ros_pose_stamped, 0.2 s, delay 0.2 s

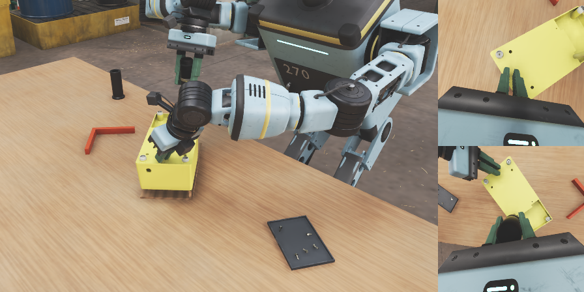R 508 -109 251, 33 11 -94, 31 -95 0, 32. L 650 -34 127, 0 -57 -82, -100 0 0, 9. Base. Camera 1160 668 656, -61 -61 -51, -71 70 0
right_pose: {position: {x: 0.5078, y: -0.1091, z: 0.2511}, orientation: {x: -0.972, y: -0.155, z: -0.175, w: 0.028}}
right_gripper: {position: 0.0324}
left_pose: {position: {x: 0.6501, y: -0.0344, z: 0.1266}, orientation: {x: 0.675, y: -0.675, z: 0.212, w: 0.209}}
left_gripper: {position: 0.0087}
base: {forward: 0.0000, left: 0.0000, turn_left: 0.000}

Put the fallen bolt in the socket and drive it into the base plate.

right_pose: {position: {x: 0.5094, y: -0.1091, z: 0.2601}, orientation: {x: -0.972, y: -0.155, z: -0.172, w: 0.028}}
right_gripper: {position: 0.0002}
left_pose: {position: {x: 0.6507, y: -0.0341, z: 0.1187}, orientation: {x: 0.677, y: -0.675, z: 0.207, w: 0.207}}
left_gripper: {position: 0.0093}
